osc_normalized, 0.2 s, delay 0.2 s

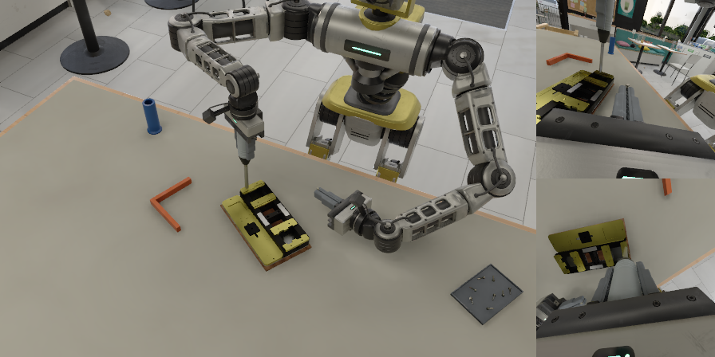R 396 -199 948, 0 0 -100, -50 -87 0, 38. L 383 9 868, -34 -93 -12, -94 34 1, 2. Base. Camera 1163 249 1799, -61 -30 -74, -45 89 0

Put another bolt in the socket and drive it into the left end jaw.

[-0.012, 0.122, 0.209, 0.000, 0.000, 0.000, 0.50, 0.000, 0.000, 0.000, 0.000, 0.000, 0.000, 0.99, 0.000, 0.000, 0.000]
